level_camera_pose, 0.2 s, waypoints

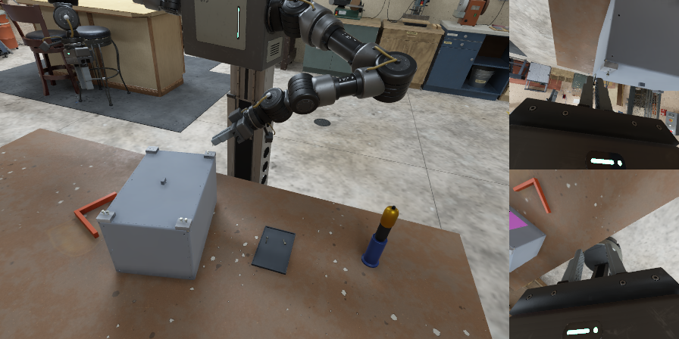R -567 394 1005, 13 97 -20, -73 23 64, 39. L -89 446 761, -81 59 5, -8 -1 -100, 6. Base. Camera 678, 3 58 81, 100 -5 0
R358598501513597480427523564039 L478612440419559505492499400006 B500500500

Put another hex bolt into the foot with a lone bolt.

L477612439419559505492499400000
